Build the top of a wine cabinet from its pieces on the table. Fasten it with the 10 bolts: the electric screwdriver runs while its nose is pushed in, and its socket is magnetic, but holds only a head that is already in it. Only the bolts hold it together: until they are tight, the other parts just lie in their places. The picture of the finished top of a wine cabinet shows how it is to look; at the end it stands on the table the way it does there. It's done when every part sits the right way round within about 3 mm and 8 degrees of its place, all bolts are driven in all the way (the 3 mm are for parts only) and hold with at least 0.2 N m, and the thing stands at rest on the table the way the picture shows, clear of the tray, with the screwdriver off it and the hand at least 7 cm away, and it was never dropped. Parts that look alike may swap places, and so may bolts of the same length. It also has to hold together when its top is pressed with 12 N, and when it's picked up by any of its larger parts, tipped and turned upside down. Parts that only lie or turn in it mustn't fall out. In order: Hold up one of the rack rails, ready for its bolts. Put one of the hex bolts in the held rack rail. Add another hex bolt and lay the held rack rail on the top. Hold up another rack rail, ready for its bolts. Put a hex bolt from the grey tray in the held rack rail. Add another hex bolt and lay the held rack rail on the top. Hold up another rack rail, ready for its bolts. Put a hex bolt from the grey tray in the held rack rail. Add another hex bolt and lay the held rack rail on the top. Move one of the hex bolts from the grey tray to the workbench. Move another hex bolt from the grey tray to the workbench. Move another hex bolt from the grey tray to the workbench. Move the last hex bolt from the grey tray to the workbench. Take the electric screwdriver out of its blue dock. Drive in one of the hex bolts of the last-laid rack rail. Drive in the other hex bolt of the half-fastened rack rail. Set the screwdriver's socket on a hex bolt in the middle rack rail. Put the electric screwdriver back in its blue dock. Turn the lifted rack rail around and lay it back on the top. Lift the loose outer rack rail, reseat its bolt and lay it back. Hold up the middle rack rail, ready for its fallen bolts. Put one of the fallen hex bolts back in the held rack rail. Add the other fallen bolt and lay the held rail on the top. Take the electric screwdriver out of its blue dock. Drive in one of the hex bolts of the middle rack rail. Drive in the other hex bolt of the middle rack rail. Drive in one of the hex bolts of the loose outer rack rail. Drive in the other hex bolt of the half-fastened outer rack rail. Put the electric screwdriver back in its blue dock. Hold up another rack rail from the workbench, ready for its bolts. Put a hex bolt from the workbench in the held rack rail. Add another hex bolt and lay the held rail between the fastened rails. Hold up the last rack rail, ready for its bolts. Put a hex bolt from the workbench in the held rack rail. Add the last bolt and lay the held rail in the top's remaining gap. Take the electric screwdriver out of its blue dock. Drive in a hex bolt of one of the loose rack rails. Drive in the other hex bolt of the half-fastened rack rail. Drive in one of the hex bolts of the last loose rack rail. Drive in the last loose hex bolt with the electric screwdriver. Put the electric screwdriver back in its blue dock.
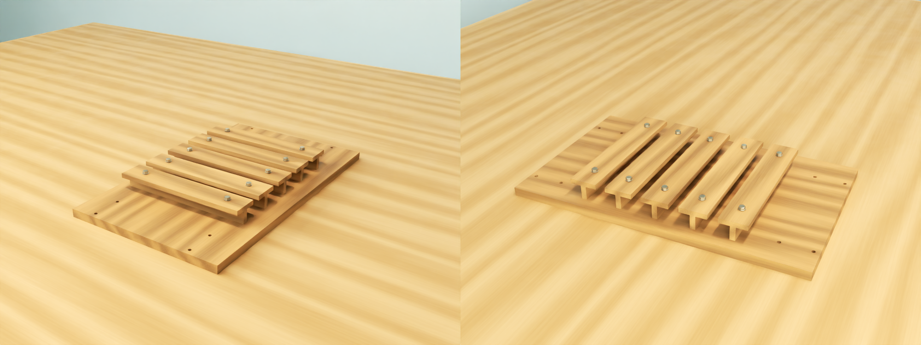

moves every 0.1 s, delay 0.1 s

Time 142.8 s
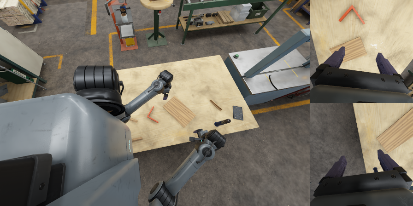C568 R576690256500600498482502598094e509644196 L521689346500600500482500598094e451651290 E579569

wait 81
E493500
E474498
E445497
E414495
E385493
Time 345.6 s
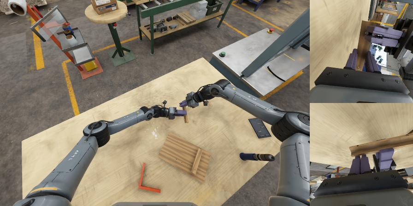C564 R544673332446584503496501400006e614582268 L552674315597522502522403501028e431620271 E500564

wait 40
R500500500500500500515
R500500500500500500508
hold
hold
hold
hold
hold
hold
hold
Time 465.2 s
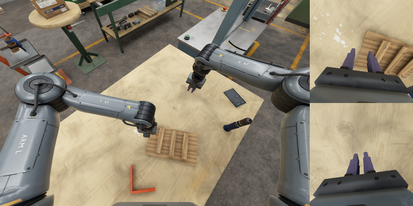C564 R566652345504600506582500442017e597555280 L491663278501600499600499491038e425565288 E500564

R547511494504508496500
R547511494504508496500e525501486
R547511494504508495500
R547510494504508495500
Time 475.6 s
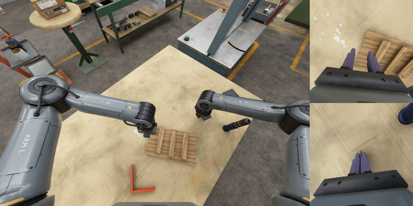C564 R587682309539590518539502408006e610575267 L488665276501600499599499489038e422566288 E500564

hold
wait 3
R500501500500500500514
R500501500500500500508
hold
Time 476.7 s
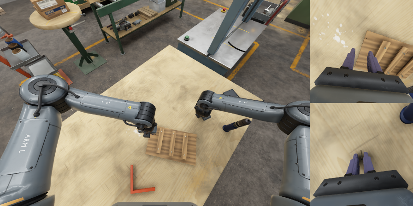C564 R587682309539590519539502408014e610575267 L488665276501600499599499489038e422566287 E500564

R502489502
R507485503
R516484507
R526487511
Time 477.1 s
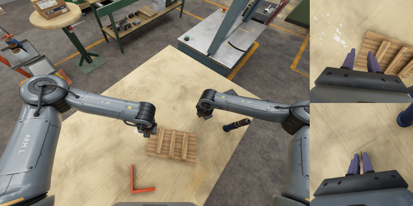C564 R589677310539590519539502408014e614572265 L488665276501600499599499489038e422566288 E500564

R535492515500499500500
R541497517
R544500517500499500500
R544500518500498500500e512496488
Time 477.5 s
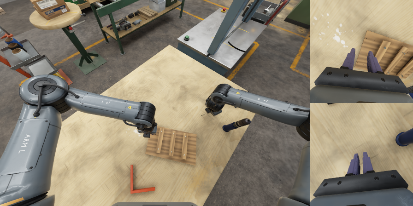C564 R605674316539590519540501408014e620571258 L488665276501600499599499489038e422566288 E500564

R544500518
R544499518
R544499518501499500500
R544499517501498500500
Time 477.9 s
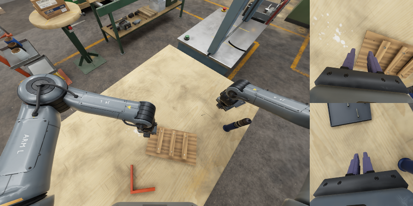C564 R627674329538590520544501410014e627570259 L491664278501600499600499491038e424566288 E500564

R544499517e501500499
R543499517500499500500
R539498517
R534499514501499500500
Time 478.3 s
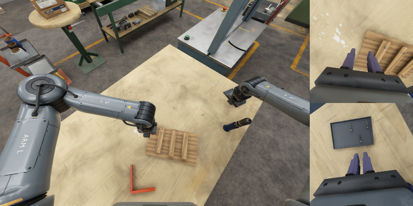C564 R646673336538590521545501411014e626570260 L491664278501600499600499491038e424566288 E500564

R524499510
R515499506
R506499504
hold
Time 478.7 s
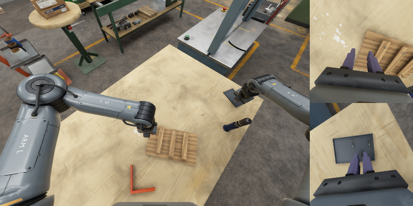C564 R656672340537590521546502411014e625572261 L491664278501600499600499491038e424566288 E500564

hold
hold
hold
R500500500
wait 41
R500501500
R500504500500499500500
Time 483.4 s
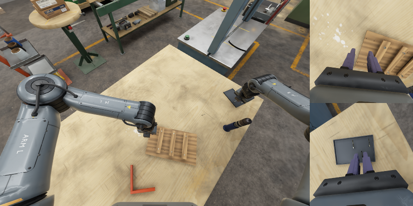C564 R656673340538590522546502411014e625572261 L491664278501600499600499491038e424566288 E500564

R500507500
R500511500e498511501
R500514500
R500514499
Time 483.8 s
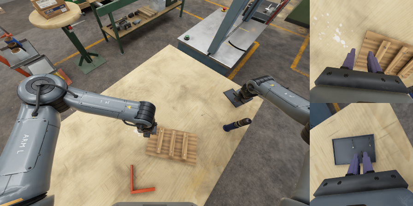C564 R656676340537590522547502412014e624576261 L491664278501600499600499491038e425565288 E500564

R500510500500499500500
R500506500
R500504500
hold
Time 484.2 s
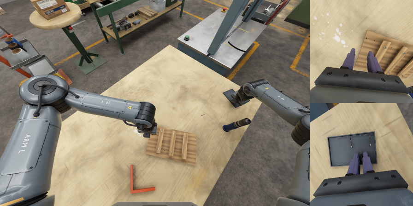C564 R654681335538590521546502411014e620578258 L488665276501600499599499489038e422566288 E500564

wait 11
R500502500500500500486
hold
hold
hold
hold
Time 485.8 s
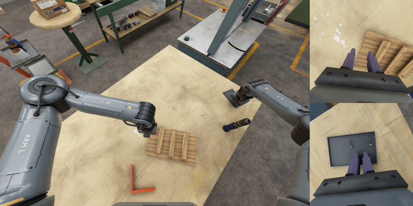C564 R654681335538590521545502411013e620578258 L488665276501600499599499489038e422566288 E500564

hold
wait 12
R499501500
R499499500
R498496500
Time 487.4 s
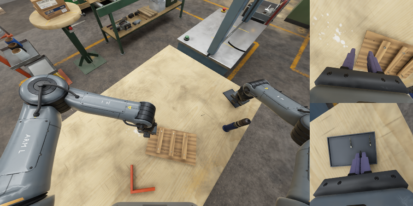C564 R654681335538590521546502411006e620578258 L488665276501600499599499489038e422566288 E500564

R496490499
R491485498
R480485496
R470489493
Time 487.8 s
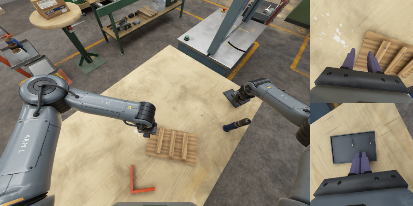C564 R651676334538590521546502411006e623574255 L488665276501600499599499489038e422566288 E500564

R460494491
R455498490
R453500490
R453501490e493497508
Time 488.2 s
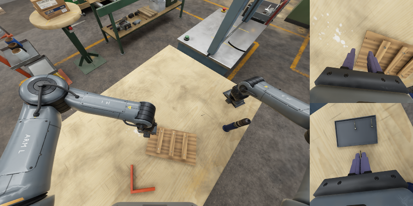C564 R633674331538590522546502411006e623573255 L488665276501600499599499489038e422566288 E500564

R453501490
R453500490
R452501489
R452500489
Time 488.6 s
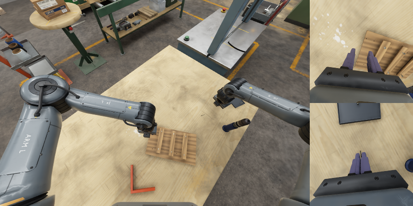C564 R612674327538590522546502411006e619573259 L488665276501600499599499489038e422567288 E500564

R453500489
R454501490e479499519
R458504491e475494521
R465505493
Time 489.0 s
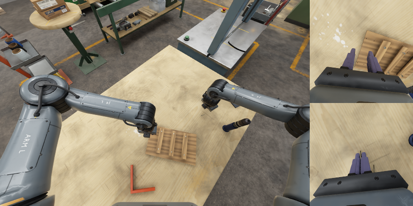C564 R591675323538590522546502411006e610573267 L488665276501600499599499489038e422567288 E500564

R476510496
R487515497
R495514498
R499512500
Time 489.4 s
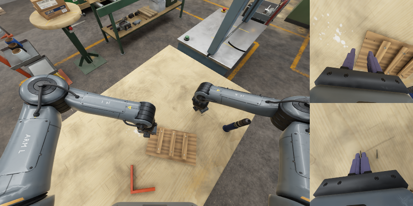C564 R582679321538590521546502411006e605576271 L488665276501600499599499489038e422566288 E500564

R500509501
R500504501
R500501500
hold
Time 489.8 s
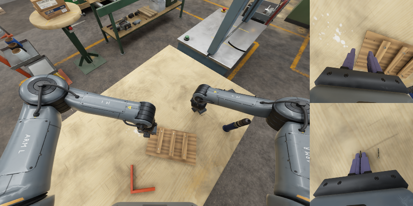C564 R581682321538590521546502411006e604577271 L488665276501600499599499489038e422566288 E500564

hold
hold
R500501500500500500515
R500501500500500500508
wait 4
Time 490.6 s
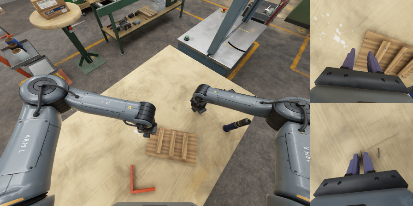C564 R581682321538590521546502411014e604577271 L488665276501600499599499489038e422566288 E500564

hold
R500500500
R501498500500500500503
R502492500e502492500
R505486501
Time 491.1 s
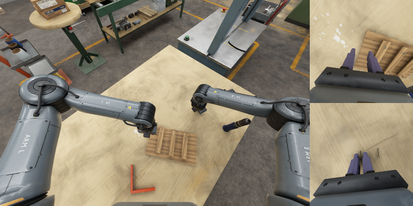C564 R582680321538590521546502411014e605575271 L488665276501600499599499489038e422566288 E500564

R515483503
R525485505500501500500
R536491506
R543496507500501500500
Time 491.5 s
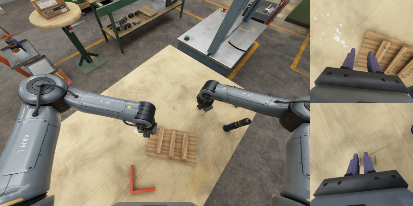C564 R594674326538590522547502412017e614571271 L491665278501600499600499491038e425566288 E500564

R547499507500502500500
R548499507e518496484
R549499507500501500500 Le501499500
R549499507500502500500
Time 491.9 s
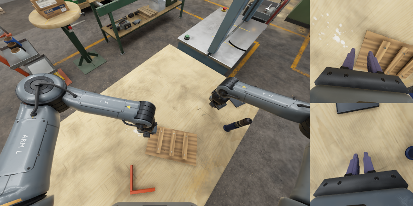C564 R616672329538590520545501410017e622568264 L491663277501600499600499491038e424565288 E500564

R548499508
R548502507500501500500
R549499508
R548499508501502500500
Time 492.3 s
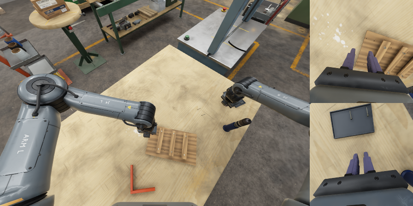C564 R637674333538590519543501410017e627570259 L491665278501600499600499491038e425566288 E500564

R548499508
R547500507500501500500
R545500506500501500500
R541499506500501499500
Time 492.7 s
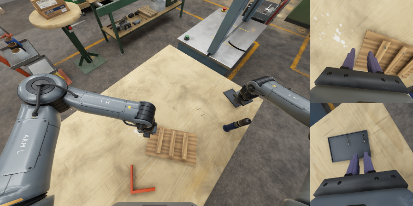C564 R658674336538590519540502409017e627572259 L491665278501600499600499491038e425566288 E500564

R531499505500501499500
R521499504
R510500502
R503500500
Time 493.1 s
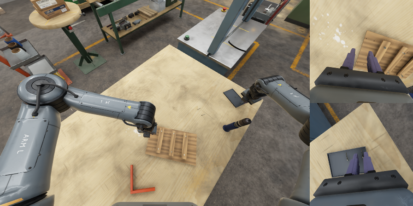C564 R668673338539590518540501408017e624575261 L491665278501600499600499491038e425566288 E500564

hold
R500500500
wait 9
R500501500
R500505501
R500508501500499500500
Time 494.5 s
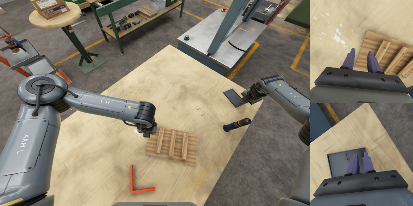C564 R668674338539590518540501408017e624575262 L491665278501600499600499491038e425566288 E500564

R500512502500498500500
R501513502
R500510501
R500505500500500500494
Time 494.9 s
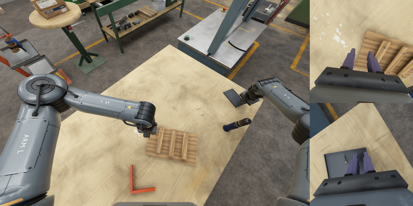C564 R668679338539590519541501409017e622579263 L491665278501600499600499491038e425566288 E500564

R500502501
hold
R499500501501499500504
R499500501
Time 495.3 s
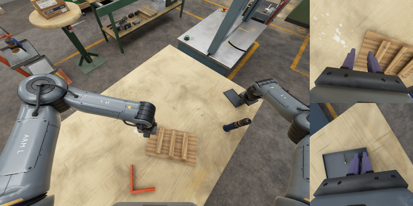C564 R668680339539590519541502409011e622579263 L491665278501600499600499491038e425566288 E500564

R500500501500500500500
hold
R499501500
R499502499
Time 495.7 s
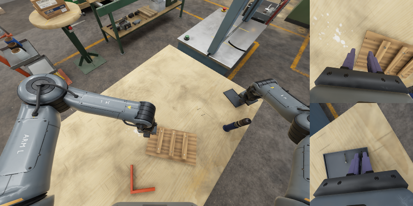C564 R668680339539590520542502409011e622579263 L491665278501600499600499491038e425566288 E500564

R500503499
R500504500
hold
hold
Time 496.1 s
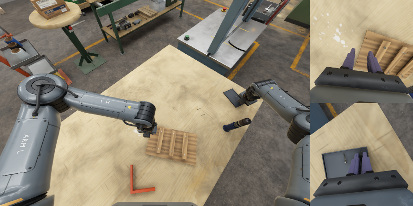C564 R668681339539590519542502409012e622580263 L491665278501600499600499491038e425566288 E500564

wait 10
R499501500500500500505
hold
R499500500
R499497500
R500492500
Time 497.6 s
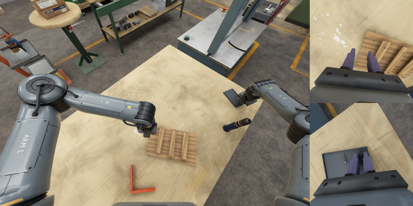C564 R668681339539590519542502409016e622580263 L491665278501600499600499491038e425566288 E500564

R501487500
R501485500
R500487500
R499491500500500500503
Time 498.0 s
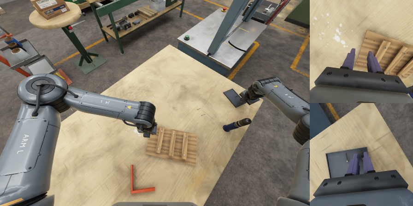C564 R668675339539590519542502409016e624576262 L491664278501600499600499491038e425566288 E500564

hold
R500499500
hold
R500500500500500500494
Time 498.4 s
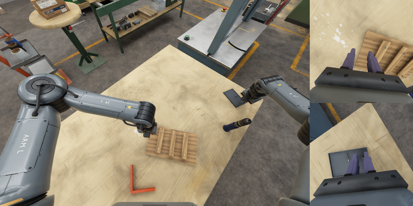C564 R668673339539590520542502409019e624575261 L491665278501600499600499491038e425566288 E500564

hold
hold
R500500500500500500504
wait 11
R500502500500501500500
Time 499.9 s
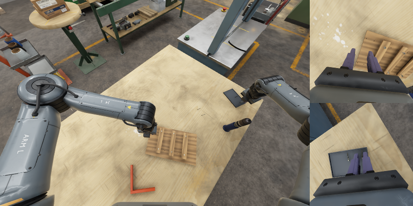C564 R668673339539590520542502409013e624575261 L491665278501600499600499491038e425566288 E500564

R500505500500503500500
R499508500500505500500
R498512500500506500500
R499513500500505500500
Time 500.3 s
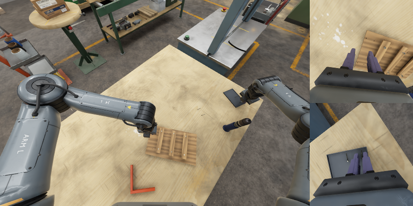C564 R668677339540590517535502407013e621578264 L491665278501600499600499491038e425566288 E500564

R499511500500503500500
R500507500
R500505500
hold
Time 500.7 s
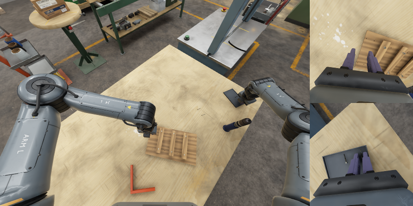C564 R667681339540590516533502406013e619581266 L491665278501600499600499491038e425566288 E500564

R500501500
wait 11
R500501501
R499501502500500500486
hold
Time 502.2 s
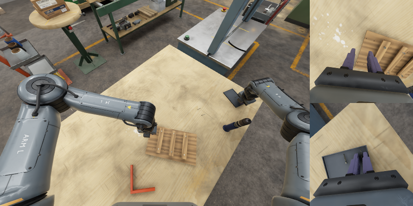C564 R667681339540590516533502406014e618582266 L491665278501600499600499491038e425566288 E500564

hold
hold
hold
hold
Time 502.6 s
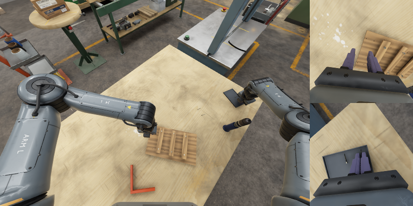C564 R667681339540590516533502406006e618582266 L491665278501600499600499491038e425566288 E500564

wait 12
R500500500
R500498500
R499494500
R495489500
R489485499
R477486499
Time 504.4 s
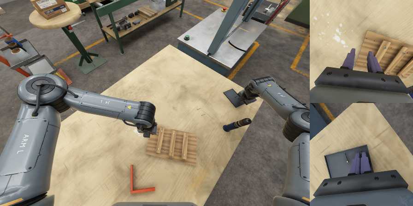C564 R666677339540590516533502406006e621578264 L491664278501600499600499491038e425566288 E500564

R466489498
R456494498
R451499498
R450500499
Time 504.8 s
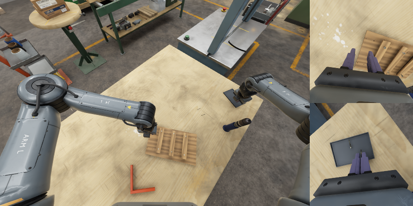C564 R649673338541590516533502406006e623574263 L491665278501600499600499491038e425566288 E500564

R450500499
R450500499
R451501498
R450501498
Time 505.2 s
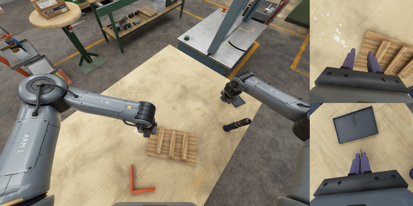C564 R627673338541590516533502406006e619574267 L491665278501600499600499491038e425566288 E500564

R450501498e482500515
R450501498
R451500498
R450501497e473497518
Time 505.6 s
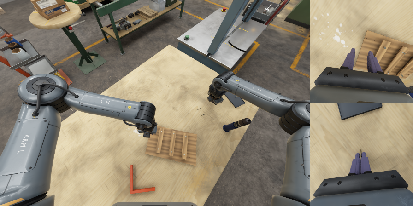C564 R605674337540590516533502406006e611575273 L491665278501600499600499491038e425566288 E500564

R452502497e470492519
R455504498e469492518
R463507498
R474509499
